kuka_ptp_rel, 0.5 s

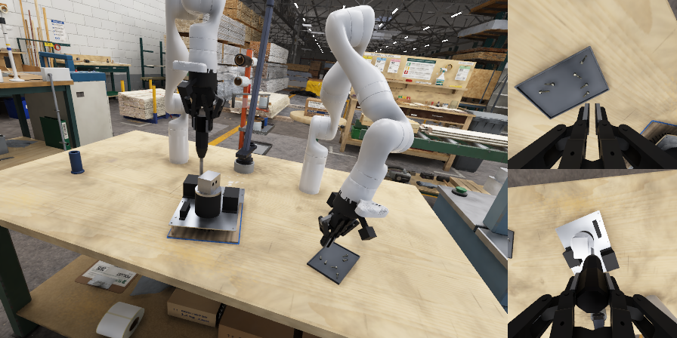R joints 38 28 -1 66 0 86 -44, 458 -3 325, 0 1 -100, -8 -100 -1, 34. L joints -2 40 25 100 -35 54 8, 508 409 82, 0 -22 -98, 62 -77 17, 8. Camera 1110 327 501, -89 -22 -39, -28 95 10

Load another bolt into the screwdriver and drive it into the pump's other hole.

R: GRIP(24.1)
L: PTP_REL {A1 6.42, A2 1.43, A3 7.13, A4 0.01, A5 -1.03, A6 -1.26, A7 -20.47}
L: GRIP(9.0)
